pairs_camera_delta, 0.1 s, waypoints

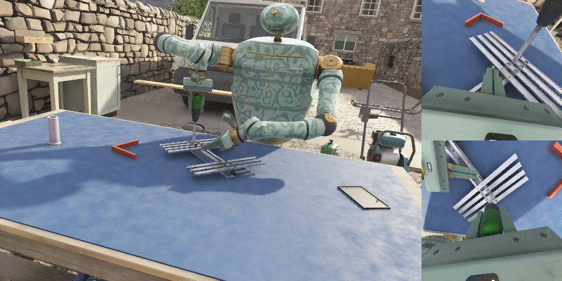R -60 -128 1253, -8 95 30, -99 -4 -14, 34. L -21 27 1220, -87 33 37, 28 -27 92, 2. Base. Camera 457, 9 -95 -31

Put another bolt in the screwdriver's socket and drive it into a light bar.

R: position x=+0 y=+1 z=+0 grip=-10 | L: position x=-1 y=+7 z=+2 rotation rx=+0.3 ry=-0.2 rz=+0.0 grip=-2 | base forward=+0 left=+0 turn_left=+0.0
